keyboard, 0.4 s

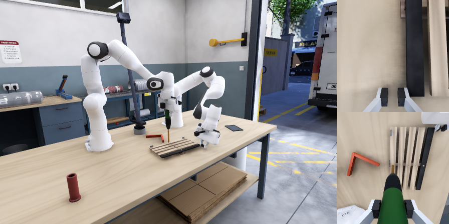R -11 324 1287, -1 100 -1, 55 0 -83, 37. L 220 530 1214, -33 92 -21, -54 0 84, 15. Camera 1316, -1 23 97, 100 3 0

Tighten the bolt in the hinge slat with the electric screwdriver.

R> f5 s1 x37
